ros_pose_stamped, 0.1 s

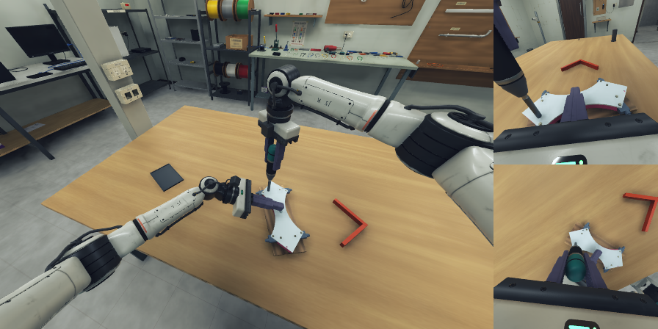R 561 -88 190, 0 -1 -100, -86 -50 1, 36. L 470 -117 60, -3 -93 -36, -100 3 0, 0. Base. Head 0 44. Camera 151 0 574, 72 0 -69, 0 -100 0
right_pose: {position: {x: 0.5614, y: -0.0881, z: 0.1896}, orientation: {x: 0.867, y: -0.499, z: 0.001, w: 0.004}}
right_gripper: {position: 0.0363}
left_pose: {position: {x: 0.4704, y: -0.1175, z: 0.0598}, orientation: {x: 0.575, y: -0.593, z: 0.391, w: 0.406}}
left_gripper: {position: 0.0000}
base: {forward: 0.0000, left: 0.0000, turn_left: 0.000}
head: {pan: -0.002, tilt: 0.766}

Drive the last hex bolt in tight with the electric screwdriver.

right_pose: {position: {x: 0.5620, y: -0.0870, z: 0.1984}, orientation: {x: 0.867, y: -0.499, z: -0.002, w: 0.005}}
right_gripper: {position: 0.0000}
left_pose: {position: {x: 0.4708, y: -0.1162, z: 0.0540}, orientation: {x: 0.578, y: -0.595, z: 0.387, w: 0.403}}
base: {forward: -0.0002, left: -0.0001, turn_left: 0.000}
